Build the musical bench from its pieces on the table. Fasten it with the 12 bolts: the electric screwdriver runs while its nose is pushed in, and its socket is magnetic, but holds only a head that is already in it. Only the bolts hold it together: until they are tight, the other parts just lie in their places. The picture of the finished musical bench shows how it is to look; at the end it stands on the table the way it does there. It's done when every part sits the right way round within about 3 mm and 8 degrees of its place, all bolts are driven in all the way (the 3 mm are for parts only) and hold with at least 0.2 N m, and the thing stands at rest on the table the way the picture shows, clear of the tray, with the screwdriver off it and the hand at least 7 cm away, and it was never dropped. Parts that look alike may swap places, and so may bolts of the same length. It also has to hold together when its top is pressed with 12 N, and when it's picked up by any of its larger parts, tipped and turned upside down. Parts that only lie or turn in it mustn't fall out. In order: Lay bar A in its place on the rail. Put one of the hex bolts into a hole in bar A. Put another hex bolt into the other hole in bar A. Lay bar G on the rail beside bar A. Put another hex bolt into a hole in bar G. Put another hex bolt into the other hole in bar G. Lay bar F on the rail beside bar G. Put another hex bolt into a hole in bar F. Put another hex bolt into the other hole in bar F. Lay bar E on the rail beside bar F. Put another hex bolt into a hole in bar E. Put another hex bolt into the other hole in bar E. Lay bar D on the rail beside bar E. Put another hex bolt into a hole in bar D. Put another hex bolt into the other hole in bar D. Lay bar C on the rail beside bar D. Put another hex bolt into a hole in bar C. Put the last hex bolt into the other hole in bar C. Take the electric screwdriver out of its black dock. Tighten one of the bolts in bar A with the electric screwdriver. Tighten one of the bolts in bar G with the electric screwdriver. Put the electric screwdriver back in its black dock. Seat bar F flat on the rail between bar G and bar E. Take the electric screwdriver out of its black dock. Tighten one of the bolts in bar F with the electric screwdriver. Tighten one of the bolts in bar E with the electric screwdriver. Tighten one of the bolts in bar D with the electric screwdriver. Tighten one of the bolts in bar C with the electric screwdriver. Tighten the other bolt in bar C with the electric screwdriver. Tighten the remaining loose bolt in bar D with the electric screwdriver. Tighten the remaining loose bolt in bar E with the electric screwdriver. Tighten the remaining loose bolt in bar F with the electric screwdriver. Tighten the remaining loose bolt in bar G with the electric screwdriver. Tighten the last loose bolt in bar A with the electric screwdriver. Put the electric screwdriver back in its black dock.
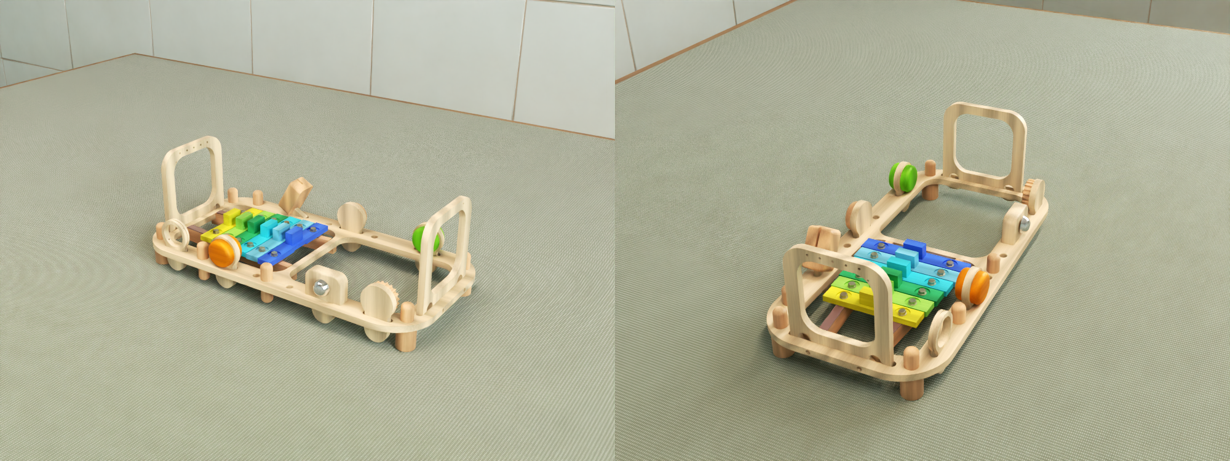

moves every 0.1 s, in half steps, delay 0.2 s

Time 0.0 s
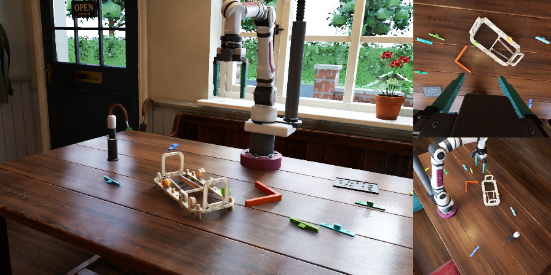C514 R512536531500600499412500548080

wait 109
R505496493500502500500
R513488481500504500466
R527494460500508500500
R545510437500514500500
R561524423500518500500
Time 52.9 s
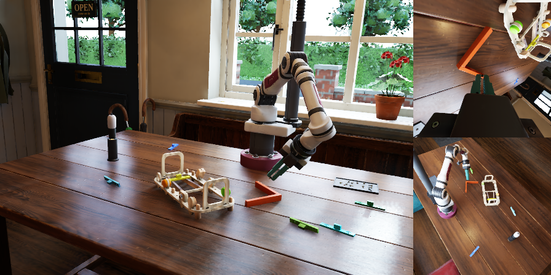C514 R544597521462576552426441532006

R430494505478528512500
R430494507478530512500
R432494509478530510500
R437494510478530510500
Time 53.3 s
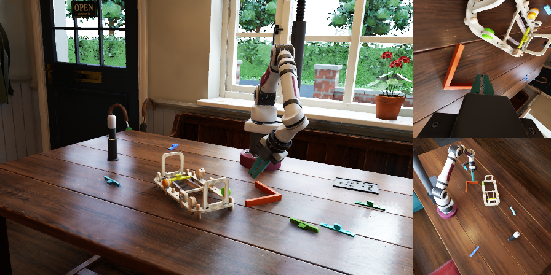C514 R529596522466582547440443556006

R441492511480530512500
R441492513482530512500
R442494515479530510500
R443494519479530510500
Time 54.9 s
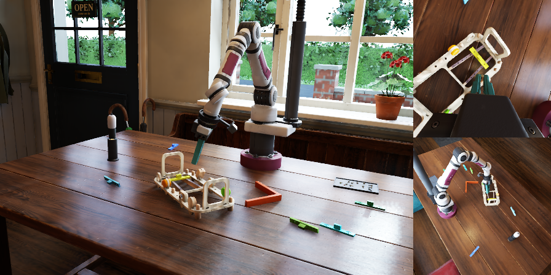C514 R484593539475595520530488595006

R491552508494510503500
R497542505
R498526502
hold
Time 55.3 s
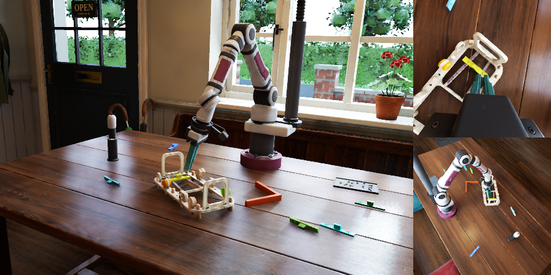C514 R480602542474595516542496591006

R500502500
hold
hold
hold
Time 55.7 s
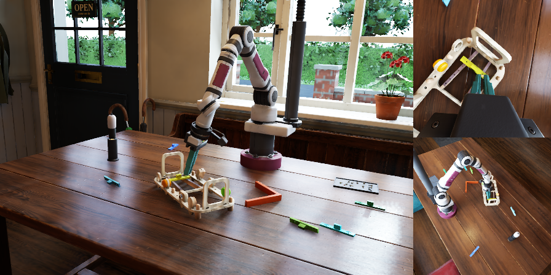C514 R480604543474595516541496591006

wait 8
R500504500498500502500
R498506502499500504500
hold
R500502500
R500502500
hold
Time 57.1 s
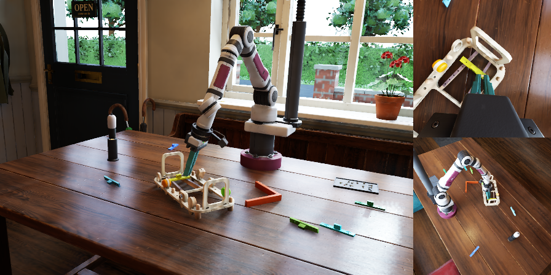C514 R479605543472595516541497591006

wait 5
R500502500
R500506500
R500506500
R500504500
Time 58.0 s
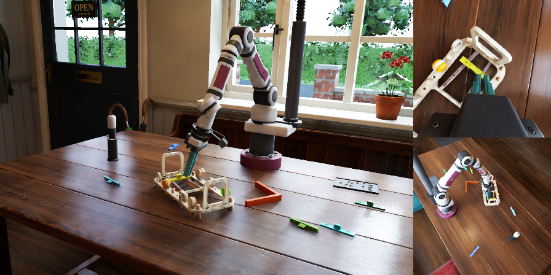C514 R479606543472595516541497591006

hold
hold
hold
hold
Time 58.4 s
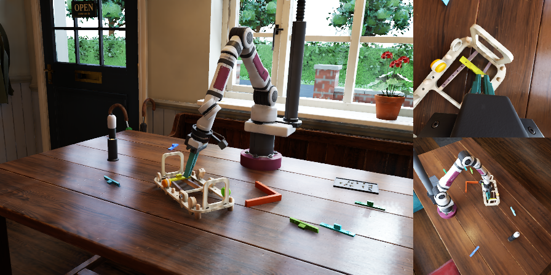C514 R479607543472595516541497591006

hold
hold
hold
R500500500500500500514
R500500500500500500506
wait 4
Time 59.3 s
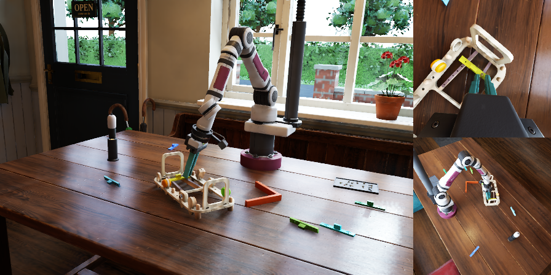C514 R479607543472595516541497591012

hold
hold
hold
hold
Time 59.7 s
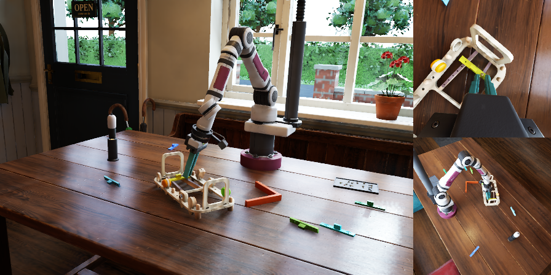C514 R479607543472595516541497591012

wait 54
R500490500
R500468500
R510448498502498498500
R528434497504494491500
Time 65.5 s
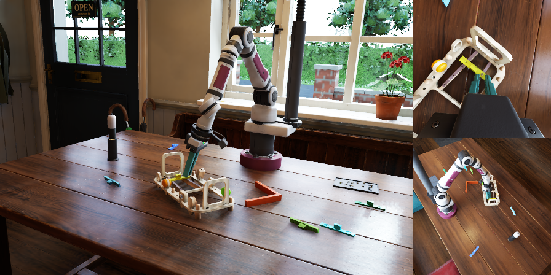C514 R479605543472595516542497591012

R551444492509488484503
R573470488512484477500
R585492488515482473500
R593504489515480471495
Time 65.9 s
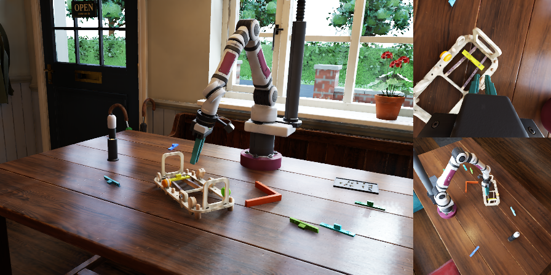C514 R489593542480596519534489594015

R596514492514480469500
R597522496512480467500
R596526500512480467500
R594526503510480468500
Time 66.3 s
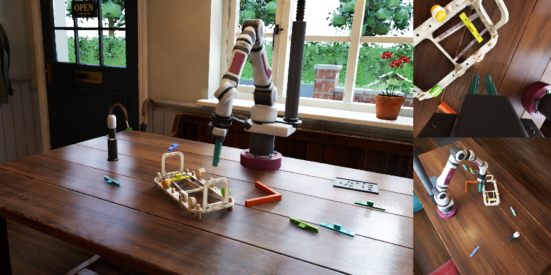C514 R509595540496596527516474595009

R594524505510480468500
R596522504510482468500
R598520504510482468500
R600518504508482466500
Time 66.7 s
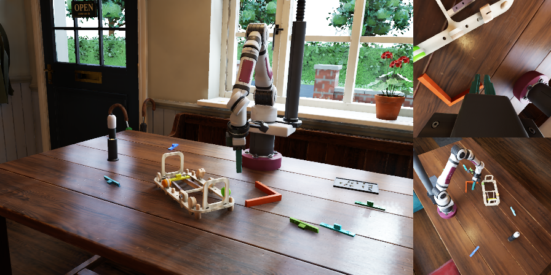C514 R526600541510594534498466594009

R603516505507482464500
R605514509506484464500
R606512513506484464500
R602508513506484464500
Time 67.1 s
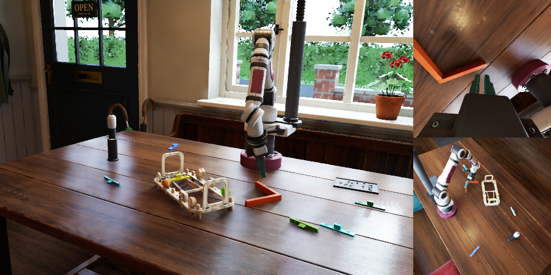C514 R547603542526587542477463590009

R598508514506484464500
R597508516503486463500
R597504516503488463500
R595502517503490463500
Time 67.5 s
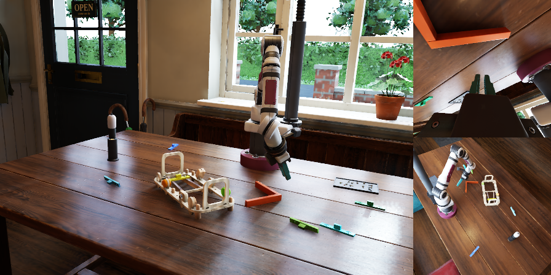C514 R571605545542576550456469584009

R593502517501490463500
R591504518501490461500
R593504519501492461500
R595504521499494462500
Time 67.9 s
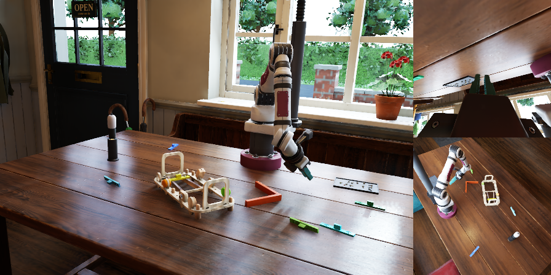C514 R590606549555562556442480579009

R589506520497496464500
R578508516498498468500
R555514510498498476500
R525522505
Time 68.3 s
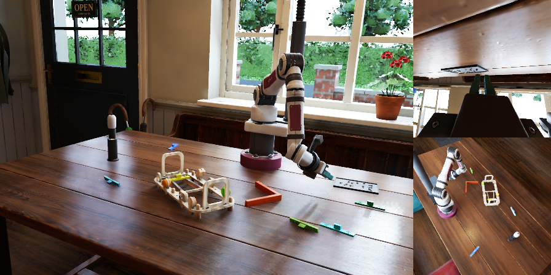C514 R607607553565549558436494576009

R507520503499502496500
hold
hold
R500502500
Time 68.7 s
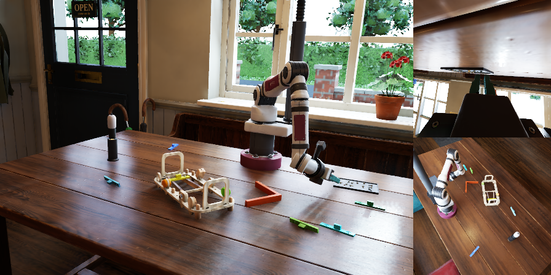C514 R612611554568544558435500576009

hold
hold
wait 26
R509500504
R525500516502498498500
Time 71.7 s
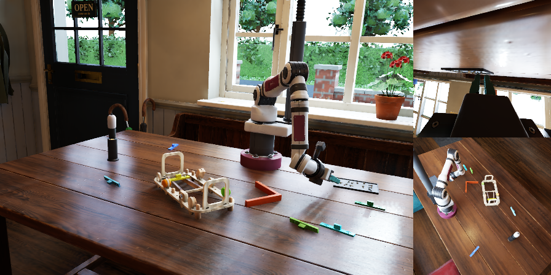C514 R612611554568545558435500576009

R533504526502496498500
R531510527
R522512518
R510512508
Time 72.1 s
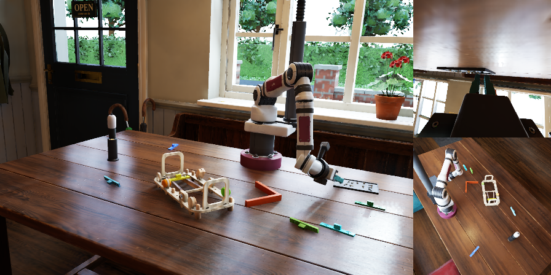C514 R618612558568544559434500575009

R502510502
hold
R500502500500500500491
hold
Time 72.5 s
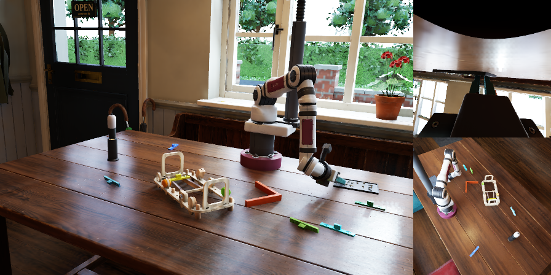C514 R619613559568543559434500575009

hold
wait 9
R498500500
R495494497
R491488494
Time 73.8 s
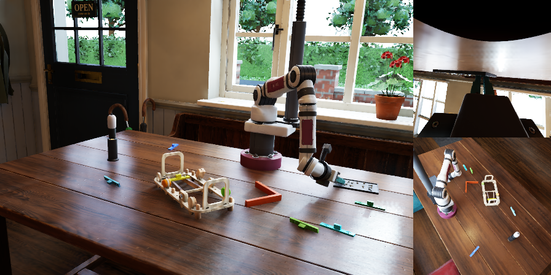C514 R619613559568543559434500575006

R490486492
R491488494
hold
R498498498
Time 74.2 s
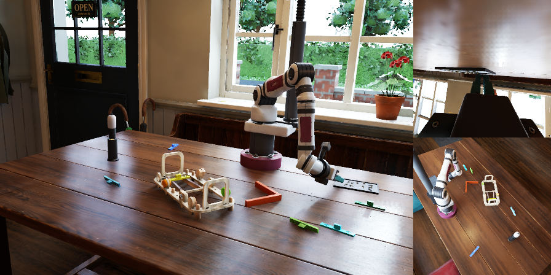C514 R617611558568543559434500575006

hold
hold
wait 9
R498492498500500502500
R493476493501502506500
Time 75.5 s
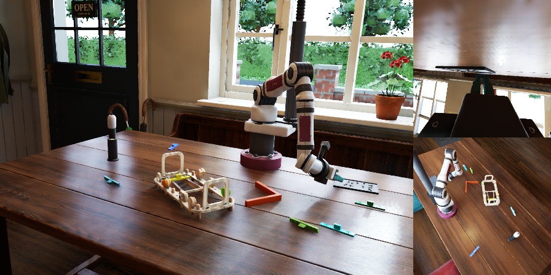C514 R617611558568543559434500575006

R478470482504506511500
R457480467510510519500
R441490456513514524500
R434494453513518528500
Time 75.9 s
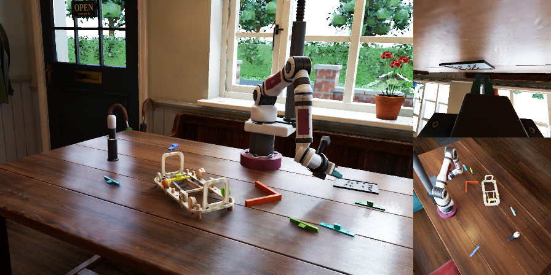C514 R612606554567547558438493578006

R432496454512520530500
R432496454512520532500
R430496454512520532500
R429496458510520531500
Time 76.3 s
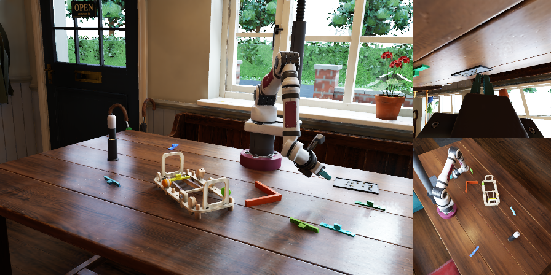C514 R598605544564555553453474584006

R428496463509520529500
R424496465510522531500
R423496468510524531500
R421496470509524529500
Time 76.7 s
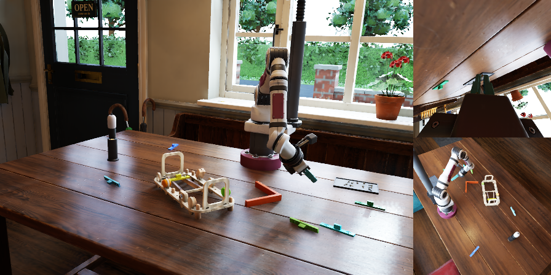C514 R583604536560565548474459588006

R422498474509524529500
R423498478509524529500
R423494480509524529500
R421490480509526527500
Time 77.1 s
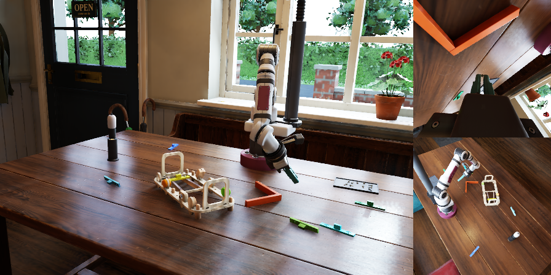C514 R568603530555572543496451587006

R419488481507526527500
R417492483507526527500
R416492485508526529500
R417490489507526527500
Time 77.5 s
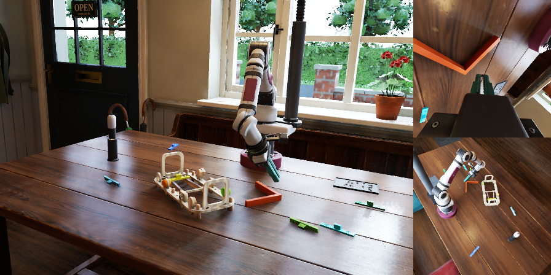C514 R552601526548579537522448583006

R419488491507526527500
R419486493507528527500
R420486495507528525500
R418486497505528526500
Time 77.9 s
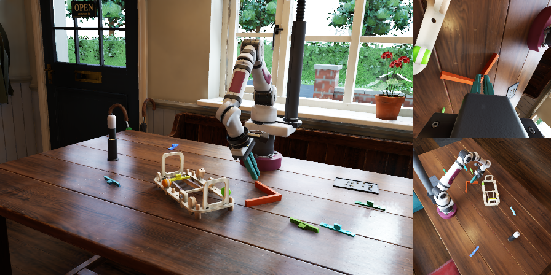C514 R532598524539586532550451571006

R417488501505528526500
R417490503505528526500
R418494505505530526500
R420500509505530526500
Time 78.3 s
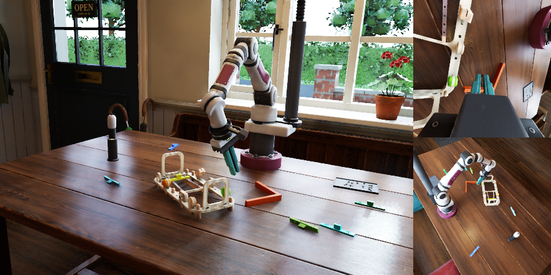C514 R517595524531591529569458559006

R421502513505530526500
R419502515504530524500
R419502515504528524500
R420500517504530524500
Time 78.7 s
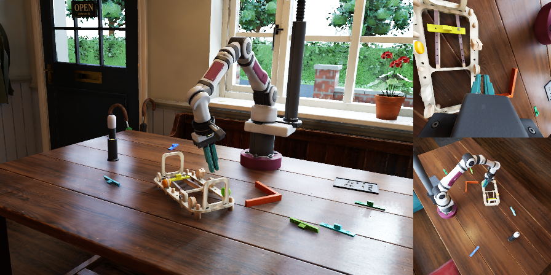C514 R500595526521594526586470540006

R422498519503530526500
R422500521503530526500
R423502525502530524500
R426504526502530524500
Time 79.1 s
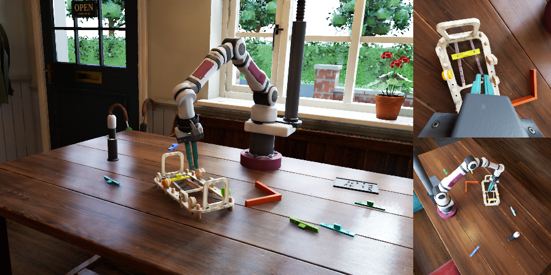C514 R482594530510596525598486516006

R435516524502526522500
R455538519501518516500
R474550513500510510500
R489542506
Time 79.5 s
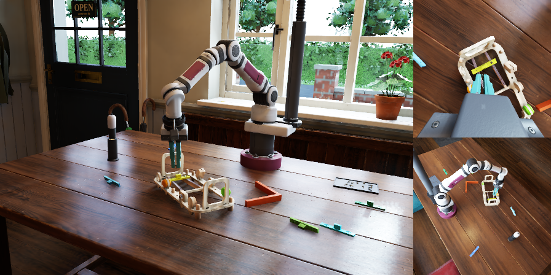C514 R469598535501597525600499498006

R496526501
R500512498
hold
hold
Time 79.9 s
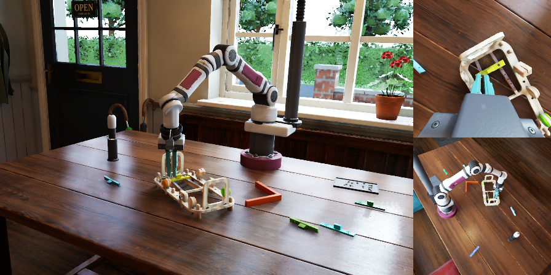C514 R467604536500597525600501496006

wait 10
R498502500502502498500
R496504501503504495500
R496506501504504497500
R498506500504504499500
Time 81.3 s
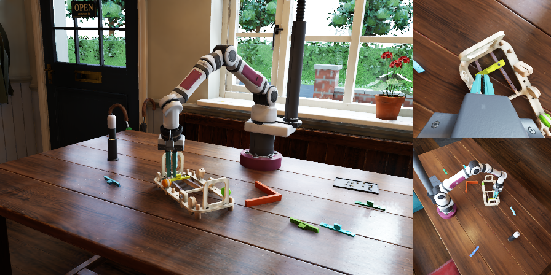C514 R467605536501597525600500495006

R500502500502504500500
hold
hold
hold
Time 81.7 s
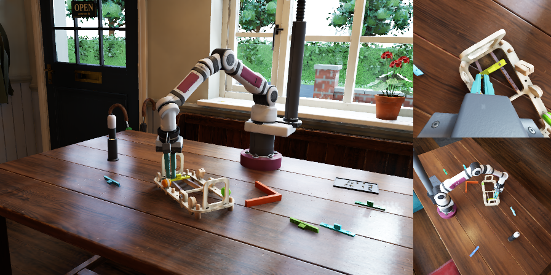C514 R467605536503596527600499492006

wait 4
R502500500500498502500
R502500500501496504500
R502500500501496504500
R500500500500496502500
hold
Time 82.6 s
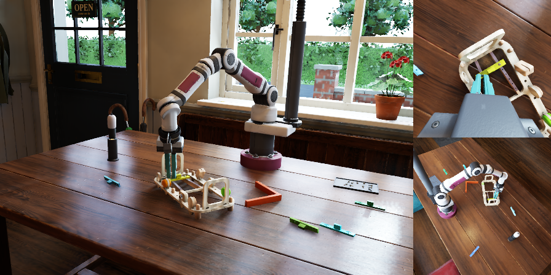C514 R467605536501596527600501494006

hold
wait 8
R500502500
R500506500
R500506500
